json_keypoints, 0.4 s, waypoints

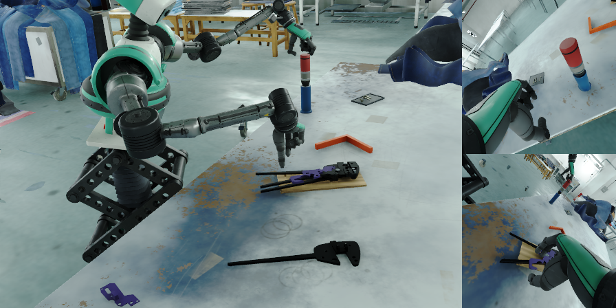R 487 -344 126, -1 4 -100, 21 98 4, 46, tips 15 16 124, 24 78 125, 7 77 125, -10 40 66, -22 39 60. L 636 449 183, -1 2 -100, -89 46 2, 27, tips 16 -18 107, 16 -76 107, 6 -44 74, -10 -40 66, -21 -39 60. Base. Camera 401 -1540 720, -4 90 -43, 100 0 -9
{"right": {"points": [488.3, -349.1, 246.2, 480.3, -376.6, 125.1, 494.3, -312.1, 127.5], "thumb": [15.3, 16.1, 124.5], "index": [23.7, 77.6, 125.2], "middle": [6.8, 76.8, 125.0], "ring": [-9.8, 40.1, 66.1], "little": [-21.5, 38.9, 59.9]}, "left": {"points": [637.1, 445.9, 302.9, 614.9, 459.3, 183.5, 656.3, 437.8, 182.5], "thumb": [16.4, -18.0, 106.7], "index": [16.2, -75.8, 107.4], "middle": [6.0, -43.5, 74.2], "ring": [-10.3, -40.0, 65.5], "little": [-21.3, -38.8, 59.5]}, "base": [0.0, 0.0, 0.000]}

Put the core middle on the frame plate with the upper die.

{"right": {"points": [540.0, -319.5, 211.3, 544.5, -347.8, 90.2, 533.8, -282.5, 92.6], "thumb": [15.4, 15.9, 124.5], "index": [23.7, 77.7, 125.2], "middle": [6.9, 76.9, 125.0], "ring": [-9.8, 40.1, 66.3], "little": [-20.9, 38.8, 59.5]}, "left": {"points": [637.4, 446.1, 302.7, 614.8, 459.5, 183.2, 656.9, 437.6, 182.2], "thumb": [16.5, -18.2, 106.7], "index": [15.9, -76.5, 107.1], "middle": [6.0, -43.6, 73.5], "ring": [-10.3, -40.0, 65.6], "little": [-21.3, -38.8, 59.6]}, "base": [-0.4, 0.1, 0.000]}
